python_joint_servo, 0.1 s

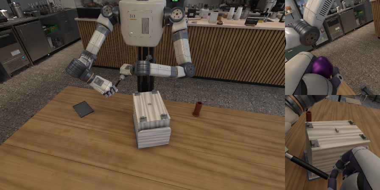R joints 42 19 -30 80 78 -96 -30, 518 -78 232, -42 12 -90, 27 96 0, 0, tips 19 41 106, 20 53 107, 7 45 63, -11 43 56, -22 42 51. L joints 32 19 -46 103 94 -85 -41, 329 -45 235, -44 -22 -87, 24 91 -35, 0, tips 36 -65 102, 20 -35 71, 5 -35 70, -10 -32 64, -22 -31 61. Torso joints 799. Base. Camera 1103 223 712, -77 -16 -62, -21 98 0
right.servo_j([0.738, 0.332, -0.522, 1.389, 1.370, -1.681, -0.521])
right.gripper.move(0.000)
right.move_thumb(0.019, 0.041, 0.106)
right.move_index(0.020, 0.053, 0.107)
right.move_middle(0.007, 0.045, 0.063)
right.move_ring(-0.011, 0.043, 0.056)
right.move_little(-0.022, 0.042, 0.051)
left.servo_j([0.555, 0.331, -0.811, 1.800, 1.646, -1.486, -0.714])
left.gripper.move(0.000)
left.move_thumb(0.036, -0.065, 0.102)
left.move_index(0.020, -0.035, 0.071)
left.move_middle(0.005, -0.035, 0.070)
left.move_ring(-0.010, -0.032, 0.064)
left.move_little(-0.022, -0.031, 0.061)
torso.move(0.799)
base.move(0.000, 0.000, 0.000)

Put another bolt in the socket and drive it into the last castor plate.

right.servo_j([0.733, 0.332, -0.523, 1.395, 1.369, -1.679, -0.518])
right.move_thumb(0.021, 0.053, 0.098)
right.move_index(0.021, 0.043, 0.101)
right.move_little(-0.022, 0.042, 0.052)
left.servo_j([0.557, 0.332, -0.811, 1.803, 1.643, -1.485, -0.713])
left.move_thumb(0.034, -0.069, 0.099)
left.move_index(0.022, -0.042, 0.053)
left.move_middle(0.007, -0.045, 0.056)
left.move_ring(-0.011, -0.042, 0.056)
left.move_little(-0.022, -0.042, 0.049)
